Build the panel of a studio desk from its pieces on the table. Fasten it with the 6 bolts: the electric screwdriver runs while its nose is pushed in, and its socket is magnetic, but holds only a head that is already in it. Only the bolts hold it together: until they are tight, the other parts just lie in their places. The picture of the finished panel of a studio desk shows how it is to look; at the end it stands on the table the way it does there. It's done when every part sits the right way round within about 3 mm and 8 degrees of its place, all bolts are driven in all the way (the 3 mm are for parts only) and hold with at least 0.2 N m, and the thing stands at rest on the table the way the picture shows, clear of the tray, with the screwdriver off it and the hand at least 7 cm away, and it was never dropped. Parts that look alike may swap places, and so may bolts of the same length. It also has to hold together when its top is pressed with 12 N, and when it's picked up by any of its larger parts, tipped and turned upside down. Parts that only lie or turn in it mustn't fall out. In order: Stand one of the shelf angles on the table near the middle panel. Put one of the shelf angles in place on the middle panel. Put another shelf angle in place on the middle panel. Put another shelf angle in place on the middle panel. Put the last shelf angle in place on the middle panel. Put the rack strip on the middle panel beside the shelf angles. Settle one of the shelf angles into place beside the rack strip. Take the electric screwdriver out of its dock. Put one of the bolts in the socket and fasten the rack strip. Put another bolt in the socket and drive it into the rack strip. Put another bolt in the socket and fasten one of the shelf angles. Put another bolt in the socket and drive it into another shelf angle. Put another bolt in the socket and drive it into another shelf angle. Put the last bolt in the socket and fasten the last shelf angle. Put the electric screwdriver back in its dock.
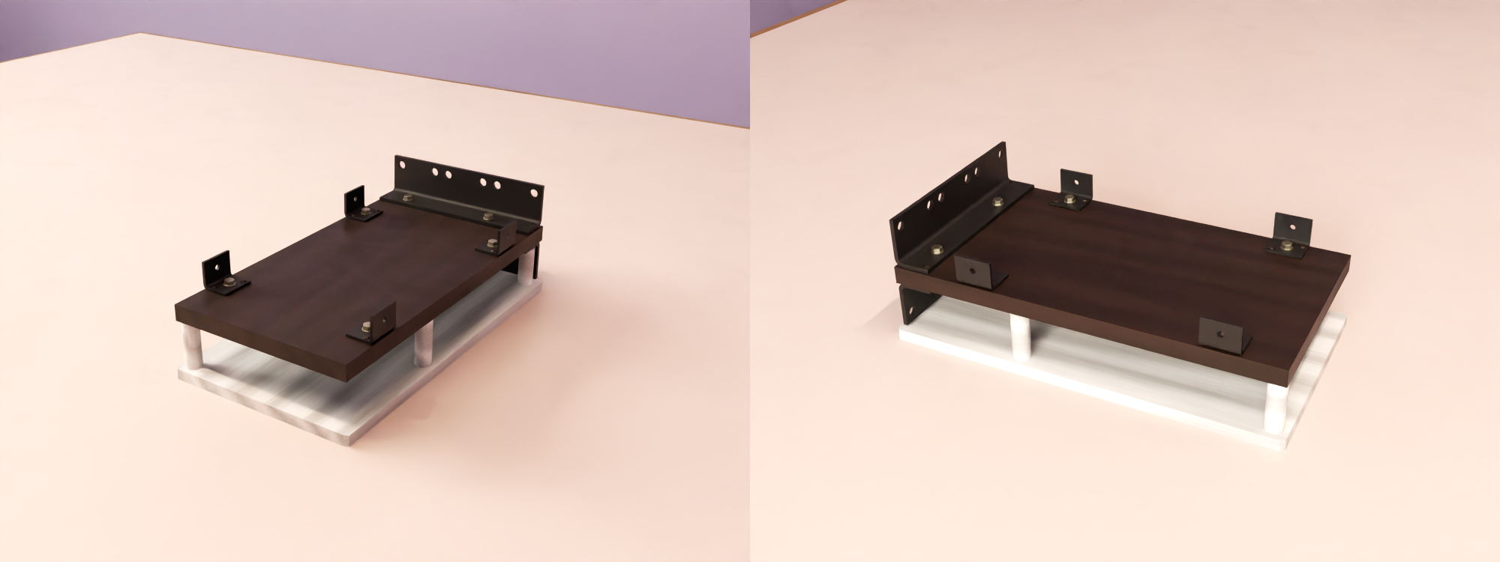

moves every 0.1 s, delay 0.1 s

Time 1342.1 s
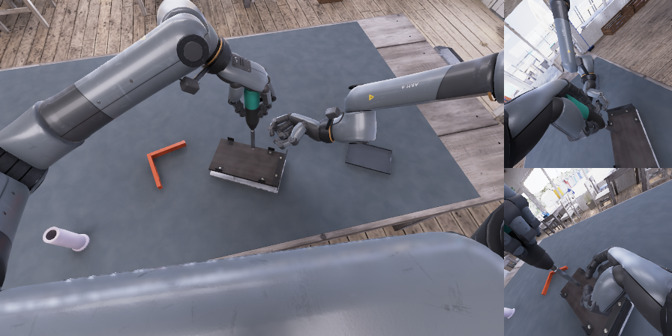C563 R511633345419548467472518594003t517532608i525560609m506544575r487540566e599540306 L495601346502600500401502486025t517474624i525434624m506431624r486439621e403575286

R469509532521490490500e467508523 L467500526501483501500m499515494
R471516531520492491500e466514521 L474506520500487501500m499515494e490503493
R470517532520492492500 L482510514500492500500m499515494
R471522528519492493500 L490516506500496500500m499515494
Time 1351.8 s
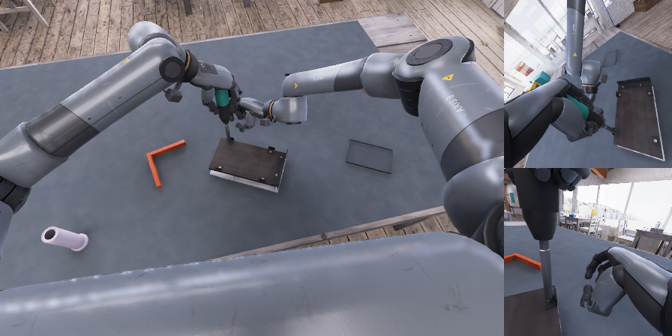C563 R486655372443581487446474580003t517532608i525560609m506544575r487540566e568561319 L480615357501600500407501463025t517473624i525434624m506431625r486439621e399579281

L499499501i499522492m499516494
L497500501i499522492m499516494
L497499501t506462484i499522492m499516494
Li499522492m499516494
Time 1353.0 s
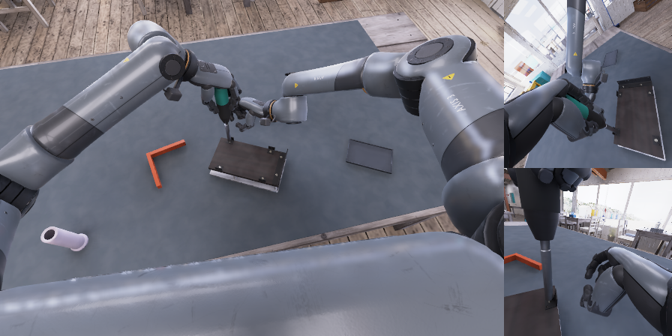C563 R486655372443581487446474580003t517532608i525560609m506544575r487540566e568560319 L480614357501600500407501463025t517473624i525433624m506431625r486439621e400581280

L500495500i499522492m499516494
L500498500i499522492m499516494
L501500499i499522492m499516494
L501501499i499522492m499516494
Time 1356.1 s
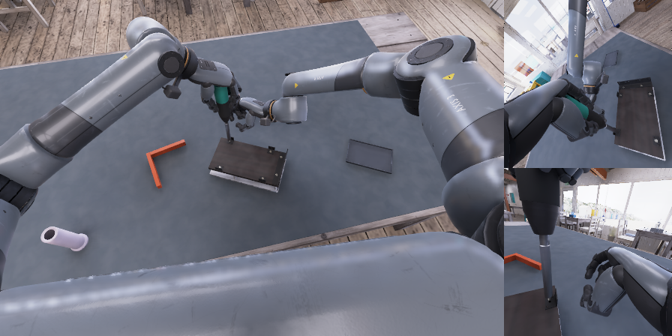C563 R486655372443581487446474580003t517532608i525560609m506544575r487540566e568560319 L480613357501600500407501463025t518473624i525433624m506431624r486439621e400581281

Li499522492m499516493
Li499522492m499516494
Li499522492m499516494
Li499522492m499516494
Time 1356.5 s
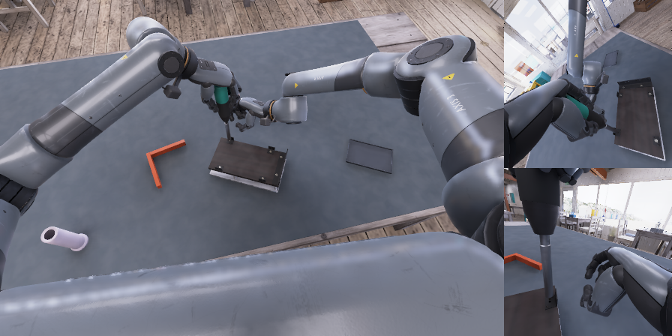C563 R486655372443581487446474580003t517532608i525560609m506544575r487540566e568560319 L480613357501600500407501463025t518473624i525433624m506431624r486439621e400581281

Li499522492m499516493
Li499522492m499516493
Li499522492m499516493
Li499522492m499516494
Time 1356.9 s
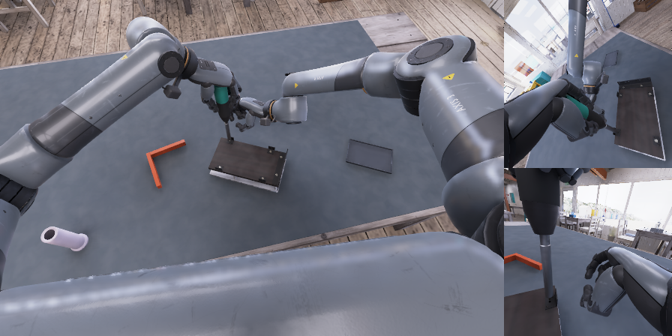C563 R486655372443581487446474580003t517532608i525560609m506544575r487540566e568560319 L480613357501600500407501463025t518473624i525433624m506431624r486439621e400581281

Li499522492m499516494
Li499522492m499516493
L500500500i499522492m499516493
L501501500i499522492m499516493
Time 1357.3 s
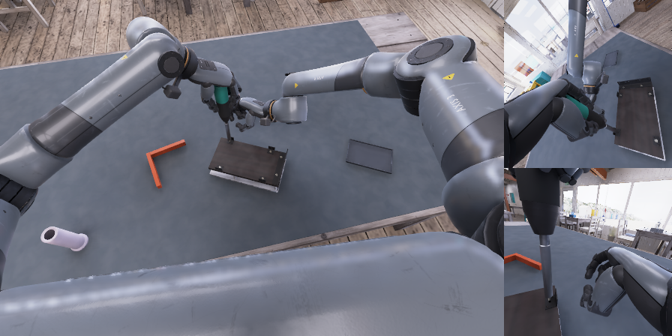C563 R486655372443581487446474580003t517532608i525560609m506544575r487540566e568560319 L480613357501600500407501463025t518473624i525433624m506431624r486439621e400581281

L500501500i499522492m499516494
L499501500i499522492m499516494
Li499522492m499516493
L500501499i499522492m499516493
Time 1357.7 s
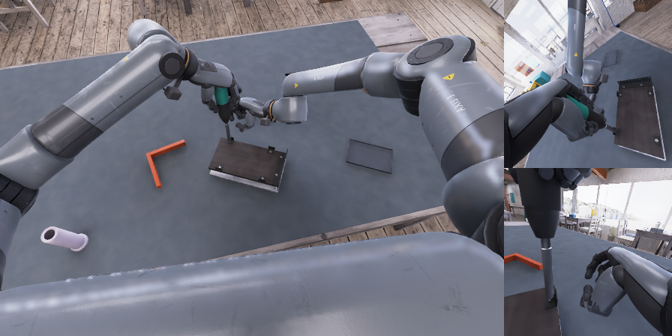C563 R486655372443581487446474580003t517532608i525560609m506544575r487540566e568560319 L480614357501600500407501463025t518473624i525433624m506431624r486439621e400582280

L500501499i499522492m499516493
L500501499i499522492m499516493
L500502500i499522492m499516494
L500499500i499522492m499516494
Lt505462484i499522492m499516494
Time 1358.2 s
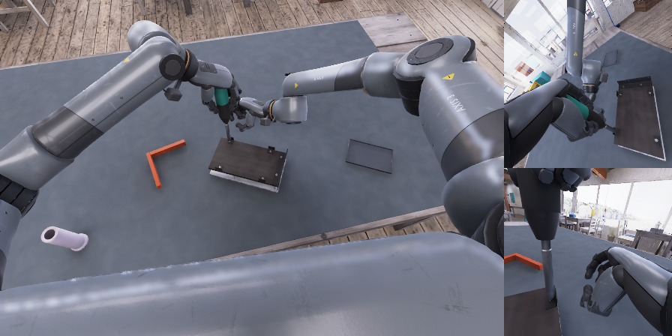C563 R486655372443581487446474580003t517532608i525560609m506544575r487540566e568560319 L480615357501600501407501463024t518473624i525434624m506431624r486439621e400582281

Li499522492m499516493
Li499522492m499516493
Li499522492m499516493
Li499522492m499516493
Li499522492m499516493
Li499522492m499516493
Li499522492m499516494
Li499522492m499516494
Li499522492m499516493
L500499499i499522492m499516493
L499499497i499522492m499516493
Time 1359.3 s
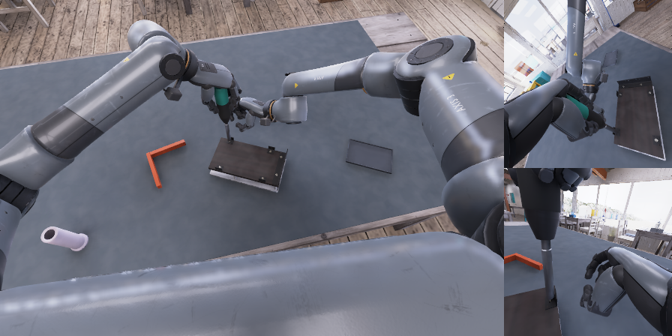C563 R486655372443581487446474580003t517532608i525560609m506544575r487540566e568560319 L480615357501600500407501463024t518473624i525434624m506431624r486439621e400582280

Li499522492m499516493
L499499498t504462483i499521492m499516494
L501499499m499515494
L504499501m499515494
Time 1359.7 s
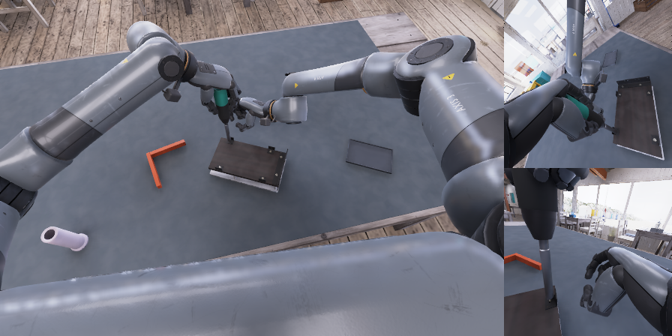C563 R486655372443581487446474580003t517532608i525560609m506544575r487540566e568560319 L479615356501600501407501463025t517473624i525434624m506431624r486439621e400582280

L504499501m499516493
Lm499516493
L499499499t506462484m499517493
L497499498m499517493
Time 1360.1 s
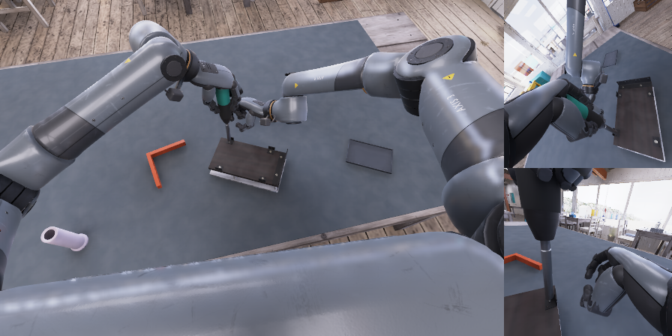C563 R486655372443581487446474580003t517532608i525560609m506544575r487540566e568560319 L480615357501600500407501463025t516473623i525433624m506430624r486439621e400582280

L497499498m499517493
L499499498m499517493
L501499499m499516493
L503499500m499516493
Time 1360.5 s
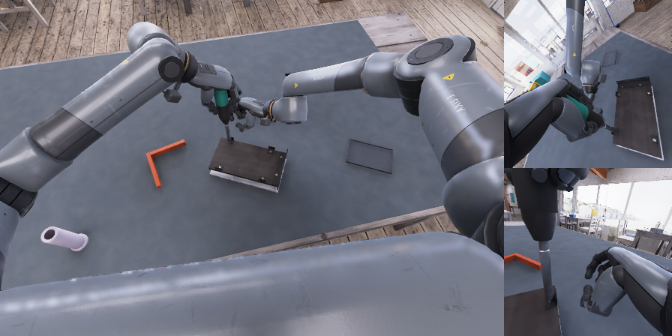C563 R486655372443581487446474580003t517532608i525560609m506544575r487540566e568560319 L480615356501600501407501463025t516473624i525434624m506431624r486439621e400582280

L504500501t507462483m499516493
Lm499516493
L499499499m499516494
L497499497t506462484i499522492m499516494
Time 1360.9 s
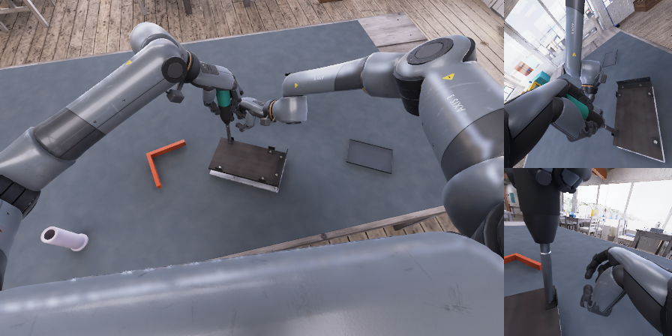C563 R486655372443581487446474580003t517532608i525560609m506544575r487540566e568560319 L481615356501600500407501463024t517473623i525433624m506431624r486439621e401582280

L497499497i499522492m499516494
Li499522492m499516494
L500500500i499522492m499516494
L501500502i499522492m499516494
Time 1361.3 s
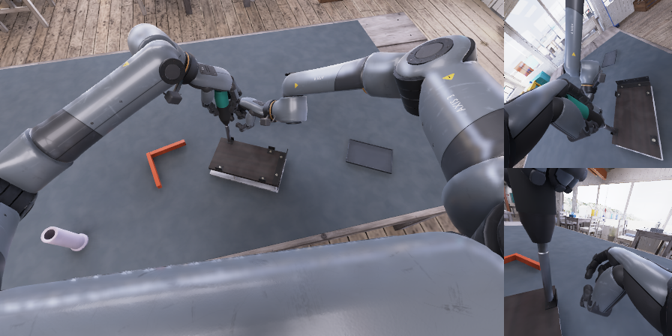C563 R486655372443581487446474580003t517532608i525560609m506544575r487540566e568560319 L480615356501600501407501463025t517473624i525433624m506431624r486439621e400582279

L501500503i499522492m499516494
Li499522492m499516494
Li499522492m499516494
Li499522492m499516494
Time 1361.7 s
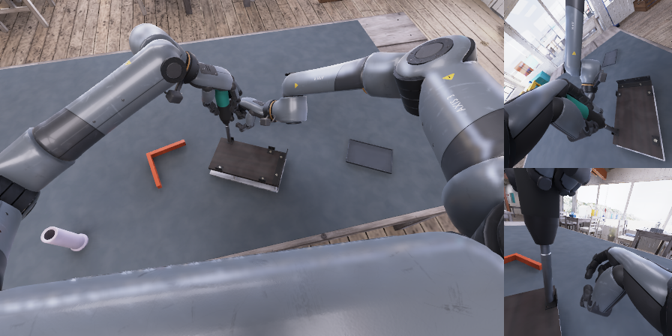C563 R486655372443581487446474580003t517532608i525560609m506544575r487540566e568560319 L480616357501600500407501463025t517473624i525433624m506431624r486439621e401582280

Li499522492m499516494
Li499522492m499516494e503506497
Li499522492m499516494
Li499522492m499516494
Li499522492m499516494
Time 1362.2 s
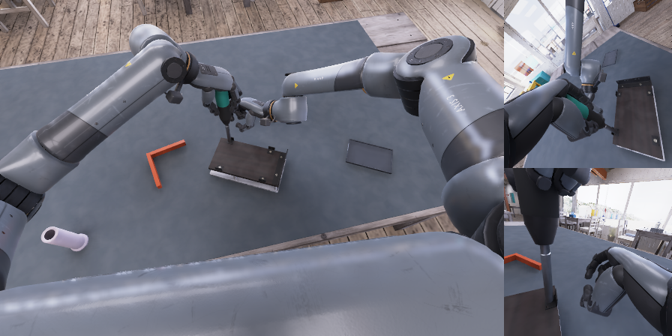C563 R486655372443581487446474580003t517532608i525560609m506544575r487540566e568560319 L480616357501600500407501463024t517473624i525433624m506431624r486439621e401584279

Li499522492m499516494
Li499522492m499516494
Li499522492m499516494
Li499522492m499516494
R500498499t500499500i500502500 Li499522492m499516494
R501488498498501502500t500493501i501507500 Li499522492m499516494
R502476496494502504500t500488500i501512499 Li499522492m499516494
R504469491487505508500t500485501i501515500 Li499522492m499516494
R505468486479508512500t500489501 Li499522492m499516494
